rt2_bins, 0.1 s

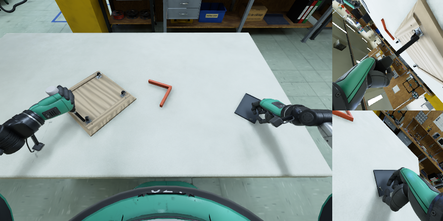R 428 -393 26, 8 2 -100, 98 20 8, 2, tips 17 35 106, 18 59 108, 6 43 74, -10 40 66, -22 39 60. L 457 373 165, 96 26 -10, -25 96 12, 0, tips 35 -64 102, 20 -39 66, 5 -37 67, -10 -33 62, -22 -32 59. Base. Head 0 52. Camera 111 0 562, 54 0 -84, 0 -100 0

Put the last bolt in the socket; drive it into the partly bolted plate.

0 128 128 128 128 128 128 250 128 128 128 128 128 128 128 128 128 128 128 128 128 128 128 128 127 130 128 128 128 255 128 128 128 128 128 128 128 128 128 129 129 128 128 128 128 128 128 128 128 128
